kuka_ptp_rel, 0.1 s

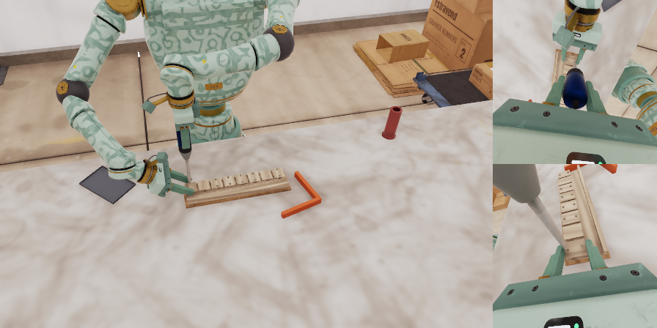R joints 43 41 -57 79 127 -67 115, 473 -139 792, -1 81 -59, 100 1 0, 40. L joints 91 -12 -86 65 118 -111 23, 460 -131 962, 0 -2 -100, -100 -1 0, 37. Torso joints 319. Base. Camera 1365 -165 1711, -71 16 -69, 22 98 0

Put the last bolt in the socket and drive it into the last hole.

R: GRIP(30.3)
L: PTP_REL {A1 -0.17, A2 -0.04, A3 -0.04, A4 -0.14, A5 -0.21, A6 0.12, A7 -0.17}
L: GRIP(27.0)
